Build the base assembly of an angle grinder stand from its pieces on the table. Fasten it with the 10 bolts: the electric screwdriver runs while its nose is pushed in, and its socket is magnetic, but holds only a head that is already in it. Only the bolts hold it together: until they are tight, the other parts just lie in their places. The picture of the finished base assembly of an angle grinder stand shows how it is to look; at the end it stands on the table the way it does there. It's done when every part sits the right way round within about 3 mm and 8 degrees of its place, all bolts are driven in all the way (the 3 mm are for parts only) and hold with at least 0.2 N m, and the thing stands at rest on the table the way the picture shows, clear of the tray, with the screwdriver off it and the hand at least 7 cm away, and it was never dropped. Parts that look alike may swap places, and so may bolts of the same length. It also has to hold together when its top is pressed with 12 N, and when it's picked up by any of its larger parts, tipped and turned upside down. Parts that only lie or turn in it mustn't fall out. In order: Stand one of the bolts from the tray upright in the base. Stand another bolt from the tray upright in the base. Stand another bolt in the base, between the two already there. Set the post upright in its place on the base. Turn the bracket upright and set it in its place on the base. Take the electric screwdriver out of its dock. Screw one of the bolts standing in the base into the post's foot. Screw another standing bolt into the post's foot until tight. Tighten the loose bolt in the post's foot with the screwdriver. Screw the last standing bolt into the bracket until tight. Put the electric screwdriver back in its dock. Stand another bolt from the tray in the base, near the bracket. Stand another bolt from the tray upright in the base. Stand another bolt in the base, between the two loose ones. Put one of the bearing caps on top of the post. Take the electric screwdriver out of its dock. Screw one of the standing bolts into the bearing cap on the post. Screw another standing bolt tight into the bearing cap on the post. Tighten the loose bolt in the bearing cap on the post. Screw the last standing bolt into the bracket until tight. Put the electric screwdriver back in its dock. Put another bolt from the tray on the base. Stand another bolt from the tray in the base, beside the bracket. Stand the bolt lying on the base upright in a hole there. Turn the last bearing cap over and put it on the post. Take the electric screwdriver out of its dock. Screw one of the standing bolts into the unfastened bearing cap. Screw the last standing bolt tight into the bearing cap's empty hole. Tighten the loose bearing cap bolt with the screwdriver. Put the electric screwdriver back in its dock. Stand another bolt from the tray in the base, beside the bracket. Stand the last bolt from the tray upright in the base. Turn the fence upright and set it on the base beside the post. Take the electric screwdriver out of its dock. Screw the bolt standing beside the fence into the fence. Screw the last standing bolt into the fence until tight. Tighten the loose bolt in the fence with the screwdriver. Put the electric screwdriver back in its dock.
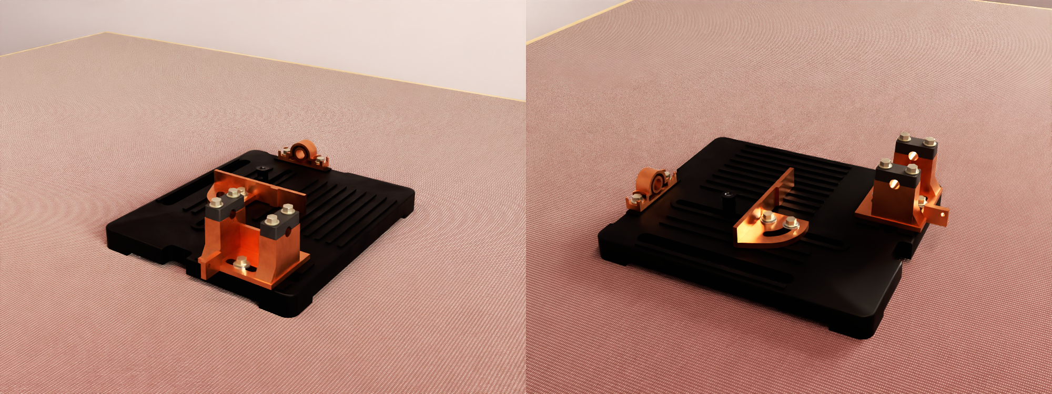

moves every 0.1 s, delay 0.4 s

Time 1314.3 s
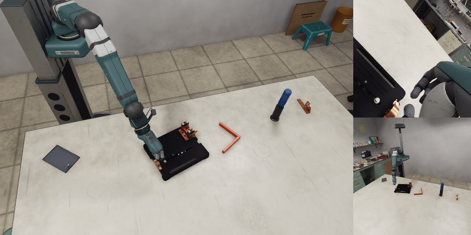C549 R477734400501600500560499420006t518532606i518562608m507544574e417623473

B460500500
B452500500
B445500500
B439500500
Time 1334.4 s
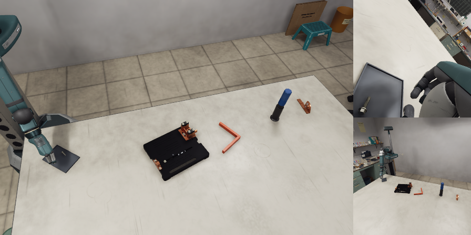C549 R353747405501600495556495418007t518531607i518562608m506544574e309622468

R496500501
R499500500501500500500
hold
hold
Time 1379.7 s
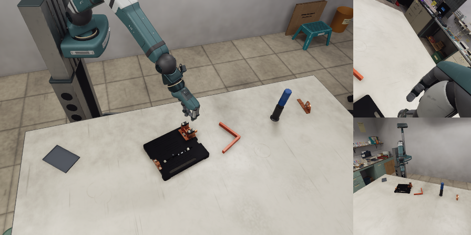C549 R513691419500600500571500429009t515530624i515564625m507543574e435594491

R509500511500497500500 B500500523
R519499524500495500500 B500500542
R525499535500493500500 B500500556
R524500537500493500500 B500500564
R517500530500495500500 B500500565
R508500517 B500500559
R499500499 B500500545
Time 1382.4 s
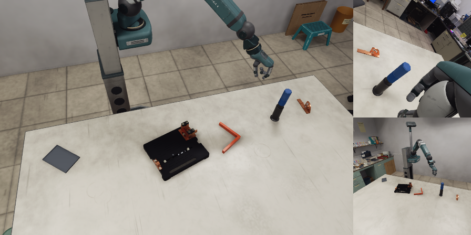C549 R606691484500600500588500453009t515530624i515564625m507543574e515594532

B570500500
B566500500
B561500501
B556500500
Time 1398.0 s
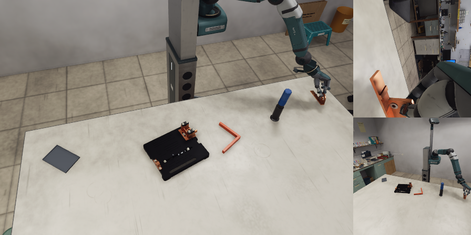C549 R699739499513576436598498518000t515539624i517553625m507545563e618627552

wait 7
R498500501499499501500
R495500501498497503500
R492501503496495506500
R489502504494493509500
R486503505493491511500
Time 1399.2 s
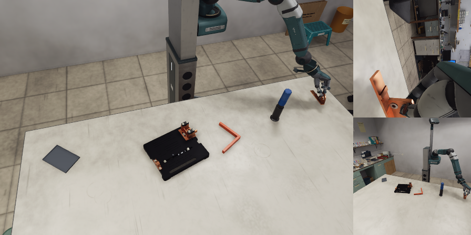C549 R700739499513576436598498518000t515539624i517553625m507545563e618627552

R484503505493489512500
R483502505492489512500
R483502505493488512500
R483503504493488512500
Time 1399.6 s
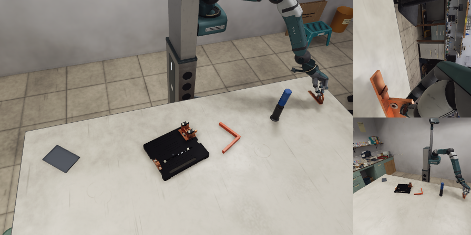C549 R696739500511573432596509526000t515539624i517553625m507545563e617625552

R484503503493488512500
R483503504494488512500
R482503504494488512500
R482503504494488511500
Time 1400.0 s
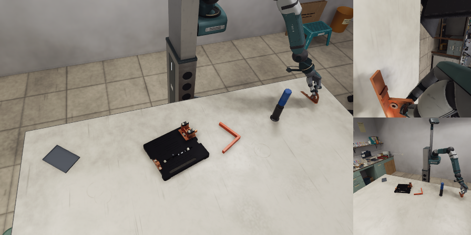C549 R689740502511567426588529539000t515539624i517553625m507545563e616621552

R483504504494488511500
R483504504495488511500
R484506503496488510500
R487512502496490508500
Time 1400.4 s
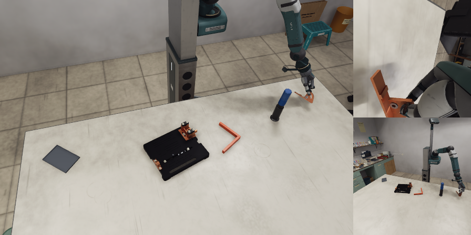C549 R681741504514561422572548551000t515539624i517553625m507545563e616618553

R490517501497493506500
R495519500499496504500
R498517500
R499511500t502511496
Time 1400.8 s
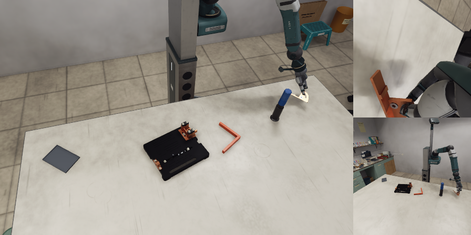C549 R676744506518558421556560557000t515539624i517553625m507545563e615618552

R500505500
R500502501
R500501501
hold
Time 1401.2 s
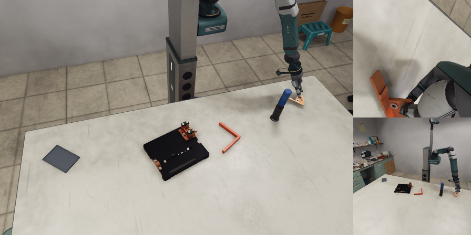C549 R674751506520558421550563559000t515539624i517553625m507545563e616623551

hold
hold
hold
Rt501510496i501490496
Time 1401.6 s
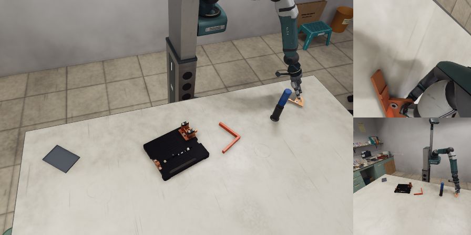C549 R674752506520558421551563559000t516539624i517553625m507545563e616623551

Rt501505498i501495498
Rt500499500i500501500
Rt500498500i500503500
Rt500496500i499504500
Rt500491500i499509500m500499503
Ri499509500m500497504
Rt500495500m500499507
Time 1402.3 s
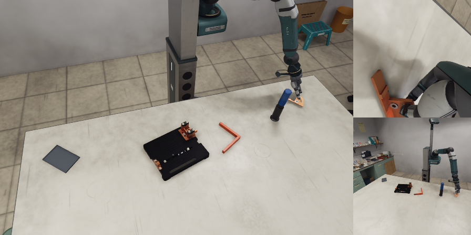C549 R674752506520558421551563559000t515537624i516555625m507545563e616623551

Rm500500504
Rm500500503
Rm500500502
Ri500499500
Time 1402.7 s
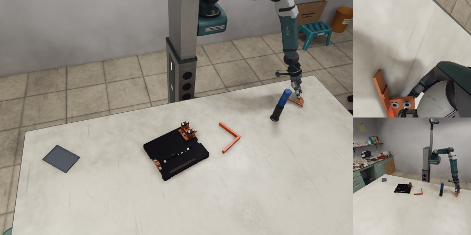C549 R674752506520558421551563559009t515530624i515564625m507542567e616623551

Rm499500502
Rm499500502
Rm500500502
Rm500500502
Rm500501502
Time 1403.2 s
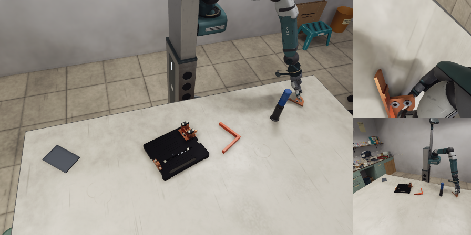C549 R674752506520558421551563559009t515530624i515565625m507543571e616623551

R501501501
R502502502500499500500
R503502504
R505501506500498500500
R507500508500498500500
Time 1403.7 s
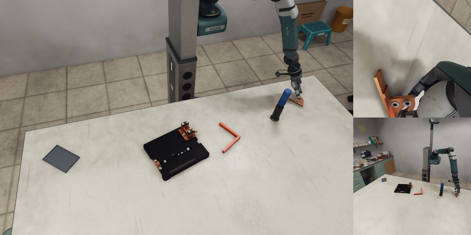C549 R674752506520558421551563559009t515530624i515565625m506543574e616623551

R509500510500497500500
R509500511
R508501510500498500500
R506501508500498500500
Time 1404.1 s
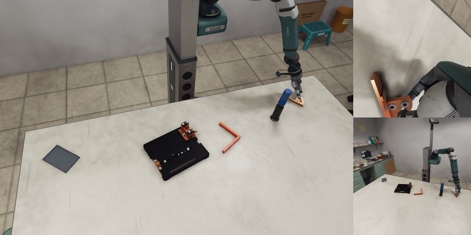C549 R676752508521558421549563560009t515530624i515564625m506543574e617624552

R505500506
hold
hold
hold
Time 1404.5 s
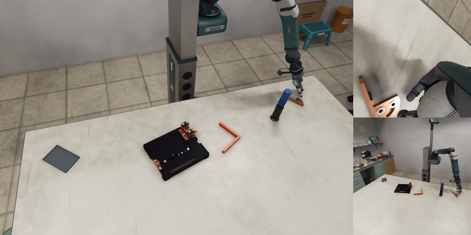C549 R679753512524558422547563561009t515530624i515564625m506543574e619625555

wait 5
R500497501
R499494503500499500500
R498489506
R497485507500499500500
R498485506
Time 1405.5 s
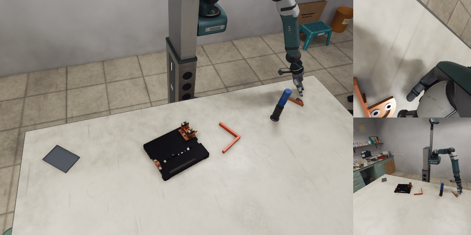C549 R680753513524558422547563562009t515530624i515564625m506543574e619624555

R499489504
R499494502
R499498501
hold
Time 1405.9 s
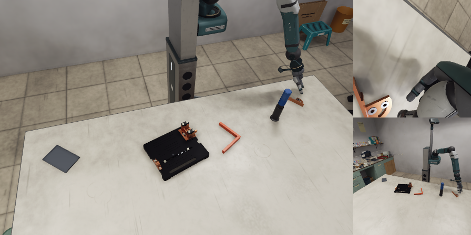C549 R679747516525558423546563562009t515530624i515564625m506543574e618619557

hold
hold
hold
hold
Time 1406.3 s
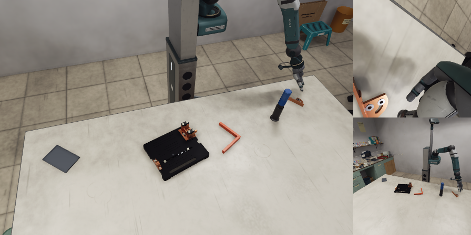C549 R679746516525558423546563563009t515530624i515564625m506543574e618617557

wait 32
R500498500
R500493500
R500486500
R500474500
R499464501
R500455500
R500451499500500500500
R501450498
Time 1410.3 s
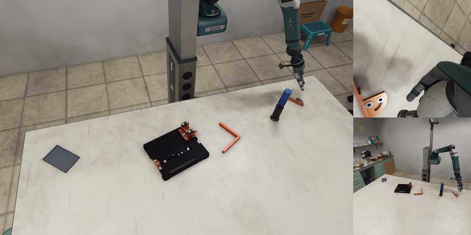C549 R679742516525558423546563563009t515530624i515564625m506543574e616613558

R499454497501502500500
R495464495502505499500
R492474493504509498500
R488486491506512498500
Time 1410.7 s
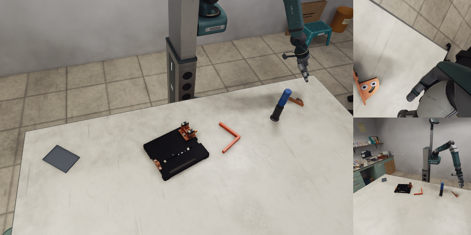C549 R679723516526558423546563562009t515530624i515564625m506543574e609598561

R486494489507514497500
R485499488507516497500
R485500489507516497500
R485500489507516497500
